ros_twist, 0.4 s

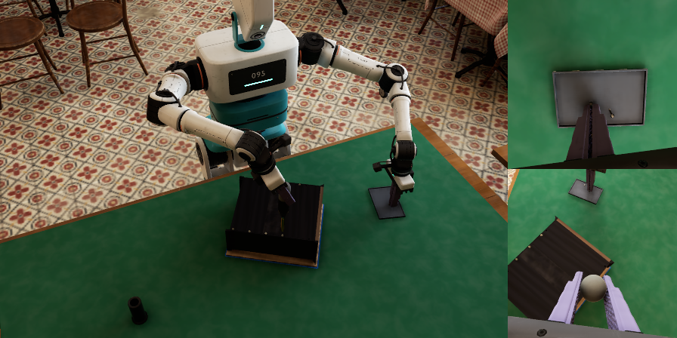R 568 -79 1066, -1 41 -91, 100 1 0, 33. L 509 378 775, 1 4 -100, -99 14 0, 1. Base. Camera 1446 -502 2160, -66 24 -71, 36 93 -2

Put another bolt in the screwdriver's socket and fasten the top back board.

right_twist: {linear: {x: 0.000, y: 0.000, z: 0.000}, angular: {x: 0.00, y: 0.00, z: 0.00}}
right_gripper: {position: 0.001}
left_twist: {linear: {x: 0.002, y: -0.006, z: 0.057}, angular: {x: -0.03, y: 0.02, z: 0.00}}
left_gripper: {position: 0.000}
cmd_vel: {linear: {x: 0.000, y: 0.000}, angular: {z: 0.000}}
